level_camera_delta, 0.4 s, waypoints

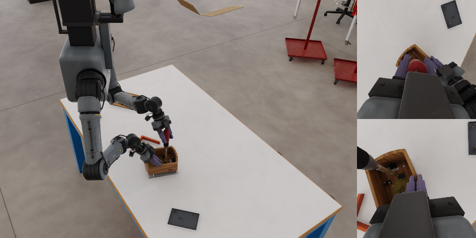R -75 1408 1298, 63 77 -1, -2 0 -100, 8. L -27 1280 1361, 35 88 -32, -69 2 -72, 39. Base. Camera 2277, 2 64 77, 100 -3 0

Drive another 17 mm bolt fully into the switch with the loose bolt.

R500503500500500501501 L500499500500500500461
